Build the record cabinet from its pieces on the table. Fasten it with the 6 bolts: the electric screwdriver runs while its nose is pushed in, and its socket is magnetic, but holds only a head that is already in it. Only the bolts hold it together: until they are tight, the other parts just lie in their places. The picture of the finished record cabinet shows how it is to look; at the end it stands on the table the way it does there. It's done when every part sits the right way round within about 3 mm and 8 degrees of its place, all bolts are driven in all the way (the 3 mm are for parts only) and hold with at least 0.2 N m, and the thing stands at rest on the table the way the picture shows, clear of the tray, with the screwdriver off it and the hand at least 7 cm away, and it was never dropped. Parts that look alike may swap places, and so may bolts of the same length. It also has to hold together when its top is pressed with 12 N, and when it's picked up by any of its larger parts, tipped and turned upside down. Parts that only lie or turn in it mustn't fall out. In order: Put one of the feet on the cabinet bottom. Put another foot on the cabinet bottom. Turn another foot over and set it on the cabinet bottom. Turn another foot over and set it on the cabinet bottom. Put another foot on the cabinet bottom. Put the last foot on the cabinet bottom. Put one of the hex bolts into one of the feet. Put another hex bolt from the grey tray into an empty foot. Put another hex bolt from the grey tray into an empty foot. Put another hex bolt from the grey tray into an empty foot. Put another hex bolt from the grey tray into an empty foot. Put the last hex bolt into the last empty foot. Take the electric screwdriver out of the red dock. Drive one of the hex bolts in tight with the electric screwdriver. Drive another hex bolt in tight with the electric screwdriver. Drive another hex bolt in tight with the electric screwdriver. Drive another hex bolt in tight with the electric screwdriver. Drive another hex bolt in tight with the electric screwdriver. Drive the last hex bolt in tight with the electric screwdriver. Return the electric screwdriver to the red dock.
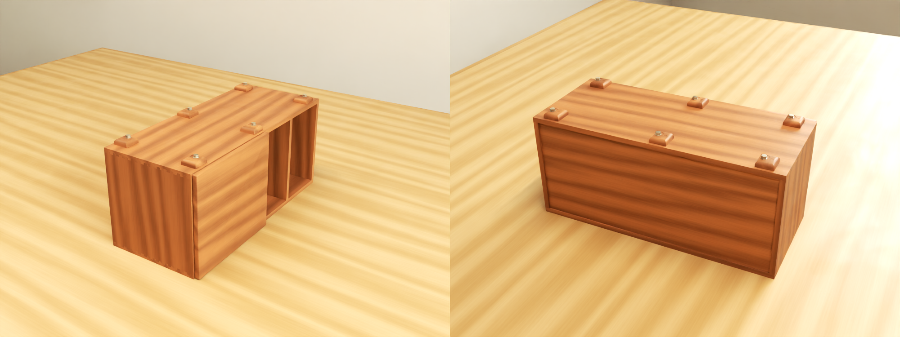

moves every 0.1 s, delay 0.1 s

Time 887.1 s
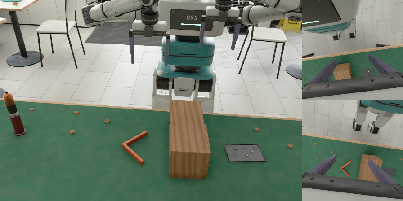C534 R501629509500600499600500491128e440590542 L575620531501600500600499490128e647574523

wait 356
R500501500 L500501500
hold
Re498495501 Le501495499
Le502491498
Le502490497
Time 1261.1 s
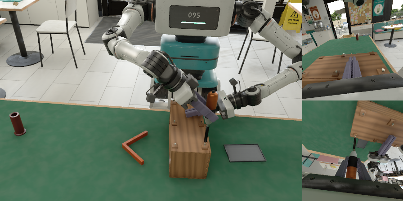C534 R553633424572569506492500600033e471596485 L539664467404529494494501600002e665623508

hold
hold
hold
hold
hold
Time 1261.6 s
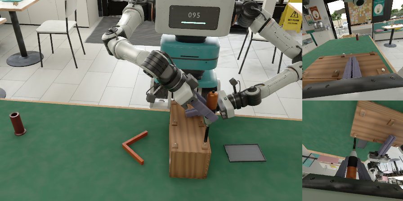C534 R553633424572569506492500600033e471596485 L539664467404529494494501600002e665623508

hold
hold
hold
hold
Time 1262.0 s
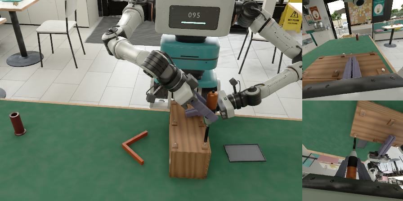C534 R553633424572569506492500600033e471596485 L539664467404529494494501600002e665623508

hold
hold
hold
hold
hold
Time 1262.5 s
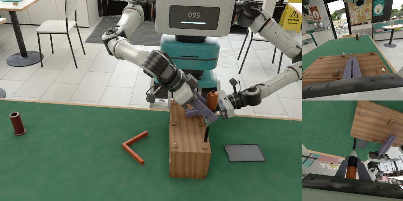C534 R553633424572569506492500600033e471596485 L539664467404529494494501600002e665623508

hold
hold
hold
hold
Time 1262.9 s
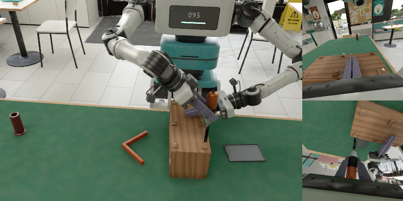C534 R553633424572569506492500600033e471596485 L539664467404529494494501600002e665623508

hold
hold
hold
hold
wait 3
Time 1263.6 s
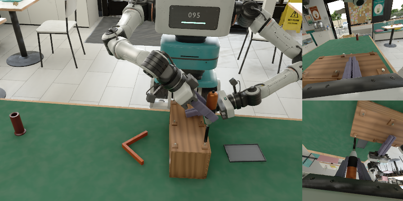C534 R553633424572569506492500600033e471596485 L539664467404529494494501600002e665623508

hold
hold
hold
hold
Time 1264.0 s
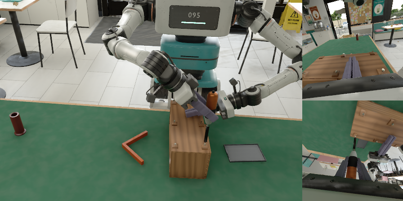C534 R553633424572569506492500600033e471596485 L539664467404529494494501600002e665623508

hold
hold
hold
hold
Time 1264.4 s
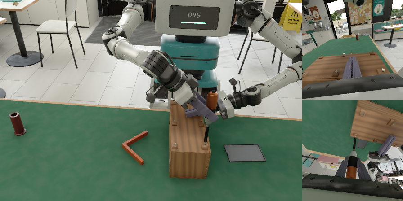C534 R553633424572569506492500600033e471596485 L539664467404529494494501600002e665623508

hold
hold
hold
hold
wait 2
